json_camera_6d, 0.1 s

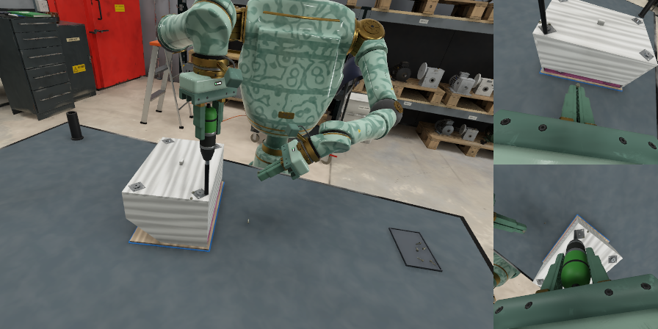R -82 -72 586, -10 85 51, -67 33 -67, 34. L 44 28 742, -83 46 31, 4 -50 86, 2. Base. Camera 574, 10 -86 -51
{"right": {"position": [-0.082, -0.072, 0.586], "rotation": [0.739, 0.408, -0.536, -0.666, 0.326, -0.671], "gripper": 0.034}, "left": {"position": [0.044, 0.028, 0.742], "rotation": [-0.551, -0.732, -0.400, 0.041, -0.503, 0.864], "gripper": 0.002}, "base": [0.000, 0.000, 0.000]}

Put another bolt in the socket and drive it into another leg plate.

{"right": {"position": [-0.081, -0.081, 0.581], "rotation": [0.739, 0.407, -0.537, -0.667, 0.322, -0.672], "gripper": 0.025}, "left": {"position": [0.043, 0.029, 0.742], "rotation": [-0.551, -0.732, -0.400, 0.041, -0.503, 0.864], "gripper": 0.000}, "base": [0.000, 0.000, 0.000]}
